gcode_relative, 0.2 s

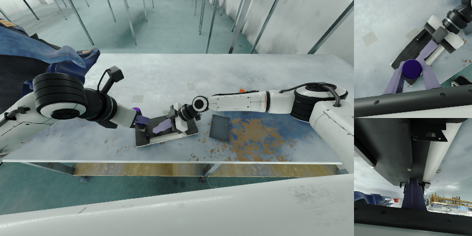R 443 64 32, 0 77 -64, -100 0 0, 0. L 419 101 172, 43 -26 -86, -53 -85 0, 37. Base. Head -6 54. Camera 143 -8 535, 59 -6 -81, -10 -99 0

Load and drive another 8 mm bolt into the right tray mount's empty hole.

T2 G91 G1 X0.0 Y0.0 Z0.0 A0.0 B0.0 C0.0 S1.0
